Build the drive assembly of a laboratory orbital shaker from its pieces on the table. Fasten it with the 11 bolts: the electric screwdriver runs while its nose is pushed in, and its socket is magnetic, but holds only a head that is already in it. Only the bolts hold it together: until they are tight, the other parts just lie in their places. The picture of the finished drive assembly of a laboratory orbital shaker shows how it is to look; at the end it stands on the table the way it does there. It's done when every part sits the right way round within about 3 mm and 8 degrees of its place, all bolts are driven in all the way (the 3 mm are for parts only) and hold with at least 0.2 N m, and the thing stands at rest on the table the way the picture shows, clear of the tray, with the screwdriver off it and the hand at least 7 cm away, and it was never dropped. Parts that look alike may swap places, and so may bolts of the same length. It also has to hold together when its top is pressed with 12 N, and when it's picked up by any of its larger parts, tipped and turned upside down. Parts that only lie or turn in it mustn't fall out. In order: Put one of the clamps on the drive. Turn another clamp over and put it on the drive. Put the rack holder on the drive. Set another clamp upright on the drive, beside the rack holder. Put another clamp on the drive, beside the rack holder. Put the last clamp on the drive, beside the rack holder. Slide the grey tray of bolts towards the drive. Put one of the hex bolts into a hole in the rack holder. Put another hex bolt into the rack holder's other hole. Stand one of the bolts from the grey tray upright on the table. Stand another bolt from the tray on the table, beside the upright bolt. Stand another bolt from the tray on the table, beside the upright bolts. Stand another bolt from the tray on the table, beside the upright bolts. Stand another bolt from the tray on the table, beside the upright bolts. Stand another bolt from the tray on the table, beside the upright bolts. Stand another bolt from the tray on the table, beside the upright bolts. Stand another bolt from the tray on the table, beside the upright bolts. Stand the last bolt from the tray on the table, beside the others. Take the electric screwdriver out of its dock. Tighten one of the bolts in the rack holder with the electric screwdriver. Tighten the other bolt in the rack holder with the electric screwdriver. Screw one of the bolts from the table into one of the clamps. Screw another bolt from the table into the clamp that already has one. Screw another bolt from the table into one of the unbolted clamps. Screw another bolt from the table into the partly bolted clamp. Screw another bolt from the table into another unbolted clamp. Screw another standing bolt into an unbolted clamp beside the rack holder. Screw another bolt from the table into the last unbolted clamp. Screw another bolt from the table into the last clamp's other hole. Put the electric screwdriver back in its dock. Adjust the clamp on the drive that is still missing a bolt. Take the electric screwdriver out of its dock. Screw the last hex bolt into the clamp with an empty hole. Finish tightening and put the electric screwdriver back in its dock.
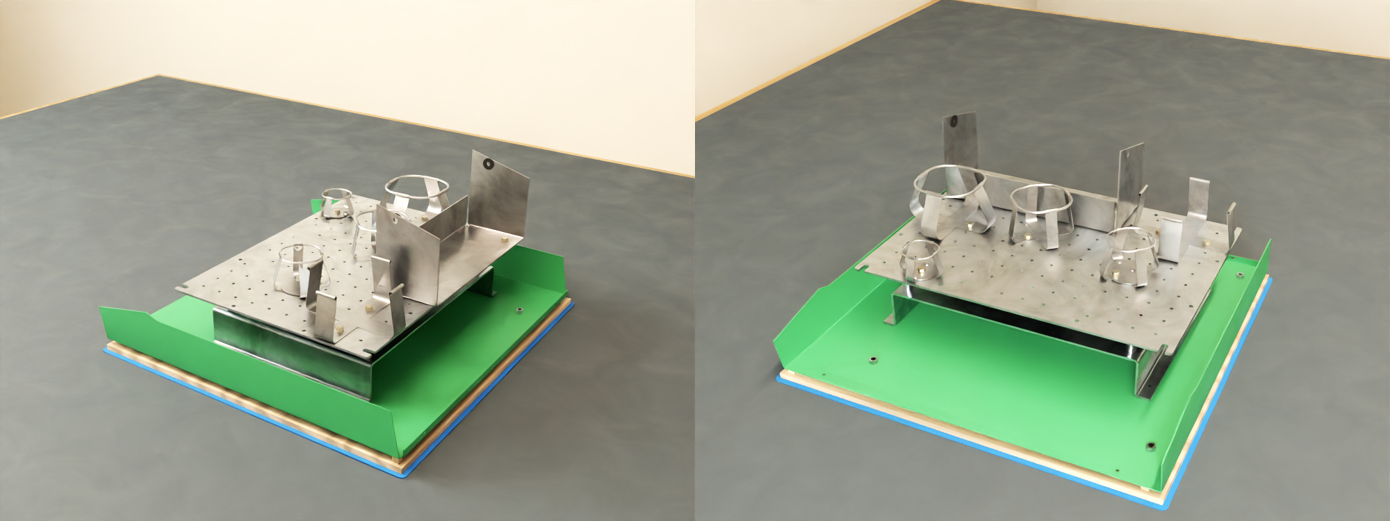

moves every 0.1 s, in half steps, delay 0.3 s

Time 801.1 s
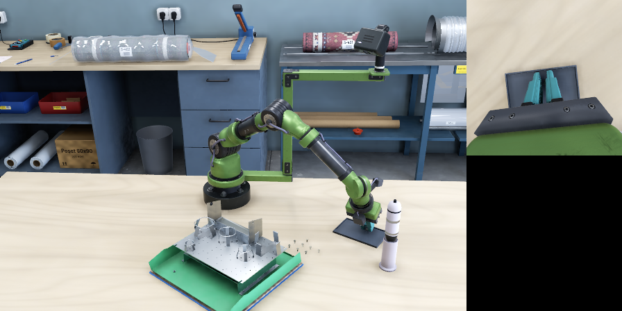C526 R600732581529587541582500442015e528637590

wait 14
R500496500
R502486501503500497504
R502484501513500491500
R501492498523500485500
R499496496530500479500
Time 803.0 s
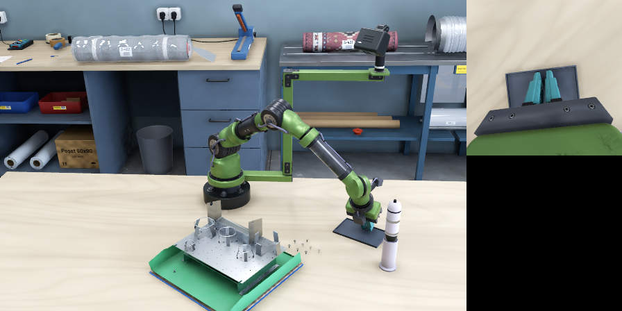C526 R600731581529587541582500442011e528637590

R501494496533500476500
R500494494534498474500
R499494496536498474500
R499494496533500478500
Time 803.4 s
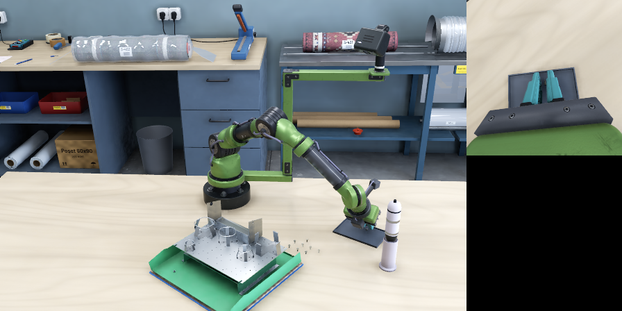C526 R600729581539574555582500442015e524641583

R499496496526500482500
R499498498515500490500
hold
R500500500502500499500
